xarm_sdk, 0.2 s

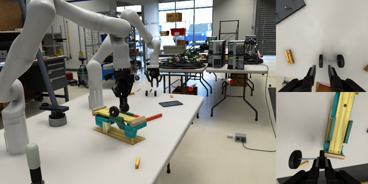R 501 -117 216, -1 0 -100, 18 98 0, 11. L 343 738 101, 0 0 -100, -98 -18 0, 32. Camera 990 -1062 509, -39 89 -24, 92 39 -4
right.set_servo_cartesian([501.3, -117.4, 216.0, 179.9, -0.4, 169.5])
right.set_gripper_position(112)
left.set_servo_cartesian([343.3, 737.9, 100.9, 179.8, 0.0, -79.8])
left.set_gripper_position(317)

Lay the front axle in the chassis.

right.set_servo_cartesian([511.1, -65.6, 221.5, 179.8, -0.3, 164.0])
right.set_gripper_position(0)
left.set_servo_cartesian([343.3, 737.9, 100.8, 179.7, -0.1, -79.8])
left.set_gripper_position(311)
